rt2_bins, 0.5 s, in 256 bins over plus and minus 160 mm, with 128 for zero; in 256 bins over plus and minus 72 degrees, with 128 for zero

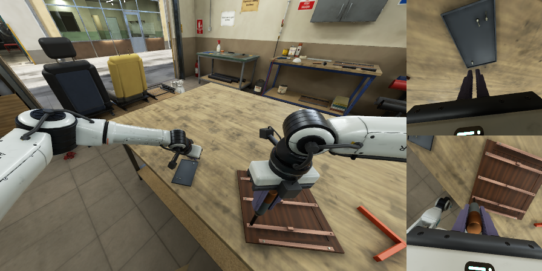R 364 -114 939, 0 0 -100, 25 -97 0, 30. L 617 160 803, 49 -7 -87, 14 99 0, 10. Base. Camera 154 17 1334, 77 15 -62, 20 -98 0

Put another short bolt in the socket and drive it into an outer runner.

0 130 129 123 128 128 128 254 127 128 124 128 128 128 235 128 128 128
